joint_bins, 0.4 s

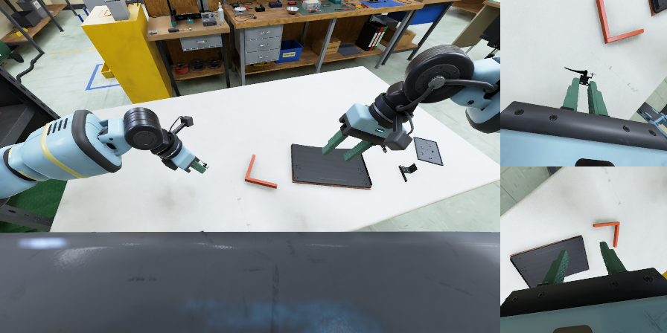R joints 132 60 -110 120 -72 69 -121, 420 -226 1028, 2 29 -96, 7 95 29, 56. L joints 87 51 -79 116 76 -70 20, 453 165 911, 13 -32 -94, -70 -70 14, 17. Torso joints 458. Base. Head 0 56. Camera 153 0 1362, 56 0 -83, 0 -100 0

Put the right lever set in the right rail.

127 118 134 131 152 87 122 124 130 118 135 140 142 161 67 32 121 128 128 128 128 128
